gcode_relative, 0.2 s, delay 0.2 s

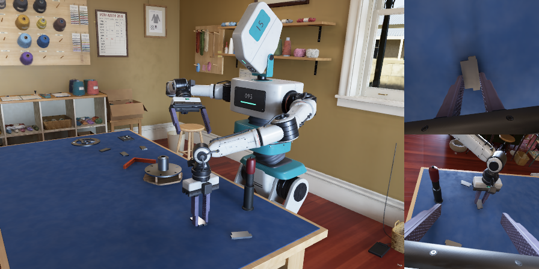R 455 2 287, 20 74 -64, 98 -21 7, 128. L 578 226 12, 0 0 -100, -100 1 0, 32. Base. Camera 1215 1081 622, -58 -78 -26, -81 59 3

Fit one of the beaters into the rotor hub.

T1 G91 G1 X-5.4 Y8.5 Z-7.3 A-1.5 B1.2 C-1.4 S128.0
T2 G91 G1 X0.0 Y0.0 Z0.0 A0.0 B0.0 C0.0 S0.0
